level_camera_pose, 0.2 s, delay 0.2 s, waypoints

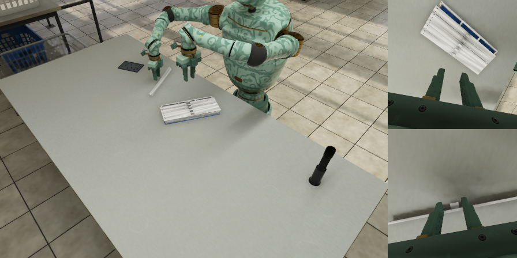R -235 925 1415, 0 100 0, 32 0 95, 34. L -29 712 1083, 0 100 0, 77 0 64, 30. Base. Camera 965, -1 70 72, 100 1 0
R441731604500600500532500595034 L493678521500600500577500564030 B500500500

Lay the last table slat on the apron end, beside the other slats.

R442735604500600500532500595034
